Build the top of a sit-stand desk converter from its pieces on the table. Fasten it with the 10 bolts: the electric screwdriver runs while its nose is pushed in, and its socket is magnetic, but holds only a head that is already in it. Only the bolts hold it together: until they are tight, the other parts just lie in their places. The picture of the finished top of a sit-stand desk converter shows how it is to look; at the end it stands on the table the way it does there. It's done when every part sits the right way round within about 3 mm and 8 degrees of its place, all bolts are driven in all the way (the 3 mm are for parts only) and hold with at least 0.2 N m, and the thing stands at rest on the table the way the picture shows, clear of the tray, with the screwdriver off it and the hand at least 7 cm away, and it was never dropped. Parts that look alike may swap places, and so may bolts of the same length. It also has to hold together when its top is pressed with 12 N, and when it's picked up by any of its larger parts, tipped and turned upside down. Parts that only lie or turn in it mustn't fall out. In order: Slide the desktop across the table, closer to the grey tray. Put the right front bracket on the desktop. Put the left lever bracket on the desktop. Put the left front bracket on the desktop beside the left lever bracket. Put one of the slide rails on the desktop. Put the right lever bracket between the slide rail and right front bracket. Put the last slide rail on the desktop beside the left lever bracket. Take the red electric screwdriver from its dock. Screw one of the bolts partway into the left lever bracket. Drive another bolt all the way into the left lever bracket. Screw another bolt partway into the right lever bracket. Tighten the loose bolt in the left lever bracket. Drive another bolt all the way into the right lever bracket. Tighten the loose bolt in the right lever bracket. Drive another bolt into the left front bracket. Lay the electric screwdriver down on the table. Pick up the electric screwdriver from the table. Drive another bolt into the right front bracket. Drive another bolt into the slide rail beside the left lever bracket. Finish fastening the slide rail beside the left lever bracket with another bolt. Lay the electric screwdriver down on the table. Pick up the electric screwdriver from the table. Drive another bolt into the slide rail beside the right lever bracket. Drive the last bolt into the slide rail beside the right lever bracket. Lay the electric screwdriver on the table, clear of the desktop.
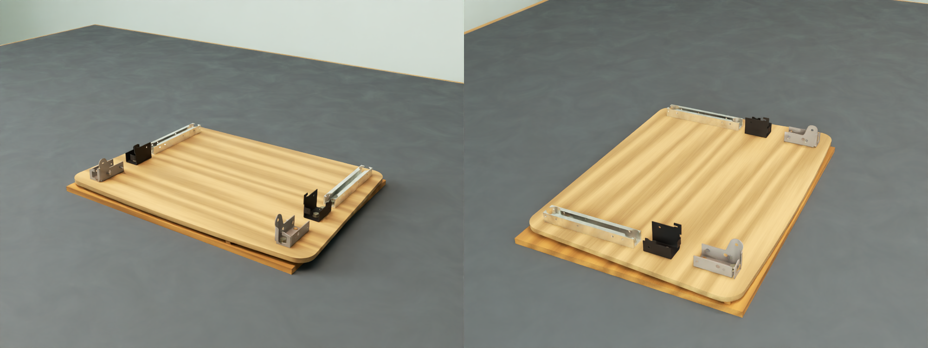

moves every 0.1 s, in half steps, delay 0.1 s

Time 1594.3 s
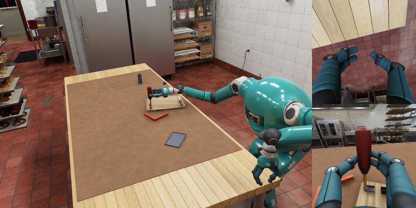C527 R473693676403500476476499597024t500480645i512521646m488520646e600719694 L608711459500600500600500507029t500524645i512478646m488477646e681640448

hold
Ri500477491m500476490
Rt500525488i500474489m500473488
R499510504t500525489
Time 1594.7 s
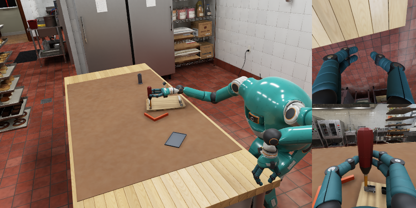C527 R474694676403500476476499597024t500481644i512523647m488522647e601719695 L608711459500600500600500507029t500524645i512478646m488477646e681640448

Rt500526488m500474489
R499510501t500527487i500476490
Rm500476490
R499512501
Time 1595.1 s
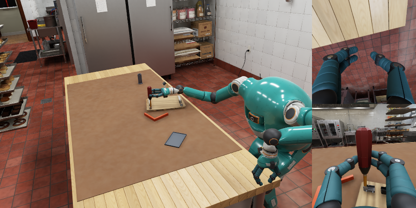C527 R473694676403500476476499597024t500480645i512521646m488521647e601719694 L608711459500600500600500507029t500524645i512478646m488477646e681640448

hold
hold
R499514501
hold
